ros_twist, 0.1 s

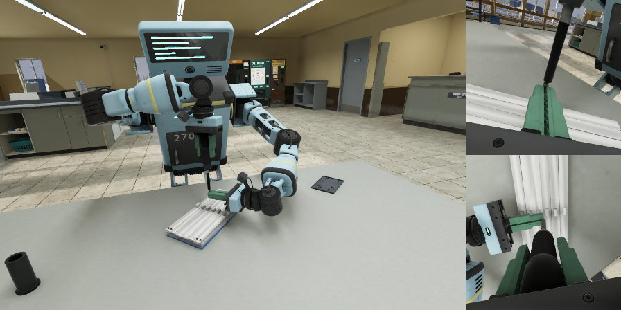R 464 1 242, 2 -1 -100, -59 -81 0, 34. L 472 9 93, -63 -77 -9, -77 64 -1, 2. Base. Camera 1173 -84 474, -92 23 -32, 25 97 -4

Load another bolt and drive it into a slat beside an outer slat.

right_twist: {linear: {x: -0.002, y: 0.002, z: -0.007}, angular: {x: 0.00, y: 0.00, z: 0.00}}
right_gripper: {position: 0.000}
left_twist: {linear: {x: 0.000, y: 0.000, z: 0.000}, angular: {x: 0.00, y: 0.00, z: 0.00}}
left_gripper: {position: 0.000}
cmd_vel: {linear: {x: 0.000, y: 0.000}, angular: {z: 0.00}}
